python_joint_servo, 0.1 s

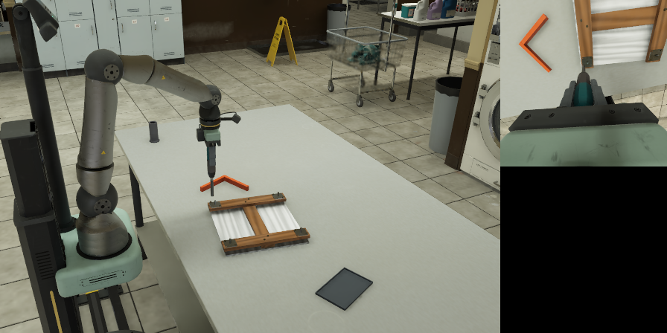R joints -9 5 7 115 0 60 25, 428 109 199, 0 1 -100, -15 -99 -1, 27. Torso joints 405. Base. Camera -22 -1293 919, 35 82 -45, 92 -39 0
arm.servo_j([-0.155, 0.091, 0.124, 2.005, -0.007, 1.045, 0.432])
arm.gripper.move(0.027)
torso.move(0.405)
base.move(0.000, 0.000, 0.000)

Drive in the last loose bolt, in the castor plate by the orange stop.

arm.servo_j([-0.156, 0.090, 0.124, 2.005, -0.008, 1.046, 0.434])
arm.gripper.move(0.017)
